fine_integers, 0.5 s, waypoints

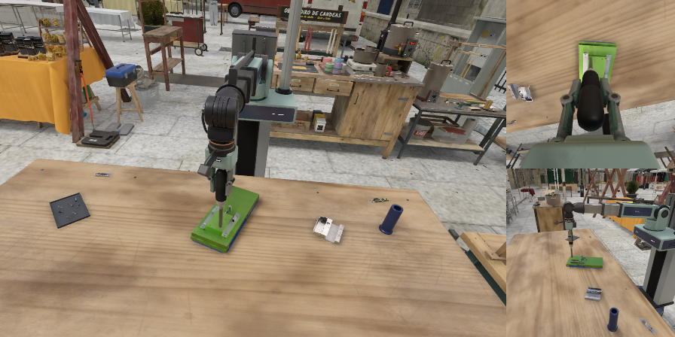R 711 -64 223, 0 -1 -100, -27 -96 1, 32. Base. Camera 1270 -1 686, -82 3 -57, -1 100 8
71077,-6391,22341,31040,-4338,-54,3184,0,0,0

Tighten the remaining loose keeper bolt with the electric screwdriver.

69825,-12591,22157,31014,-4335,-69,2191,-11,-34,2
